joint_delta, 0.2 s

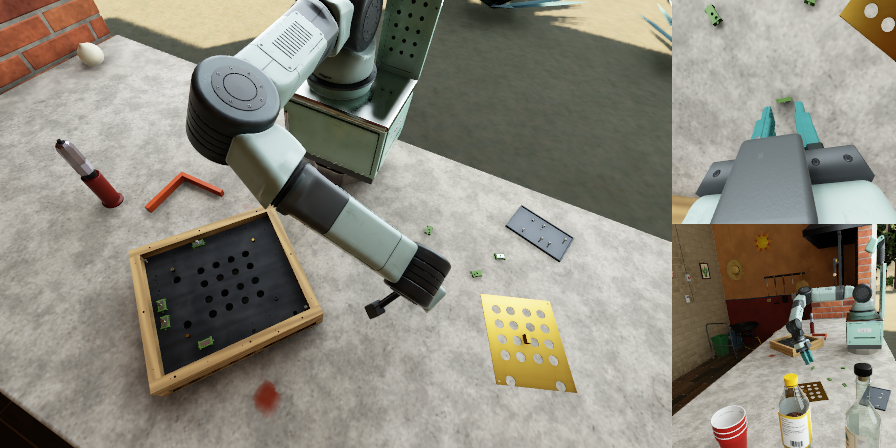R joints 3 85 64 98 -63 56 -77, 301 315 45, -37 16 -92, 38 92 0, 31. Camera 604 231 644, -51 -19 -84, -44 89 6

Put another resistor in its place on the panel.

R498507496496496493496500
